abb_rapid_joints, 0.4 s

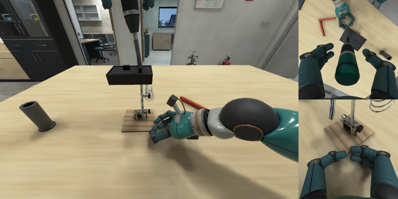R joints 28 38 -47 112 35 -43 94, 423 -19 12, 45 63 -63, 82 -58 1, 6, tips 0 -12 129, 12 11 131, -12 11 131. L joints 104 42 -63 83 105 -99 7, 475 42 338, -5 -12 -99, -51 86 -7, 72, tips 0 45 146, 12 -44 147, -12 -44 147. Torso joints 476. Base. Head 0 35. Camera 195 0 286, 82 0 -57, 0 -100 0
T_ROB_R: MoveAbsJ [28.2,38.0,-46.6,111.6,34.9,-42.7,94.5], vmax, fine, tool0;
T_ROB_R: g_MoveTo 6.4;
T_ROB_R: Set_thumb [0.0,-12.2,129.5];
T_ROB_R: Set_index [11.5,11.3,130.8];
T_ROB_R: Set_middle [-11.5,11.3,130.6];
T_ROB_L: MoveAbsJ [103.8,42.4,-63.5,83.3,104.9,-98.6,6.6], vmax, fine, tool0;
T_ROB_L: g_MoveTo 72.0;
T_ROB_L: Set_thumb [0.0,45.0,145.6];
T_ROB_L: Set_index [11.5,-43.8,146.9];
T_ROB_L: Set_middle [-11.5,-44.3,146.8];
Set_torso [476.3];
Set_base [0.0,0.0,0.0];
Set_head [0.1,35.1];

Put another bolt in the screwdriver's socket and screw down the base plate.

T_ROB_R: MoveAbsJ [28.0,38.0,-47.0,110.1,35.3,-41.8,93.9], vmax, fine, tool0;
T_ROB_R: g_MoveTo 13.5;
T_ROB_R: Set_thumb [0.0,-11.6,129.2];
T_ROB_R: Set_index [11.5,10.7,130.8];
T_ROB_R: Set_middle [-11.5,25.0,138.6];
T_ROB_L: MoveAbsJ [103.5,42.7,-63.0,82.4,105.0,-98.3,5.5], vmax, fine, tool0;
T_ROB_L: g_MoveTo 71.4;
T_ROB_L: Set_thumb [0.0,44.7,145.6];
T_ROB_L: Set_index [11.5,-43.5,146.9];
T_ROB_L: Set_middle [-11.5,-43.9,146.8];
Set_base [0.2,0.0,0.0];
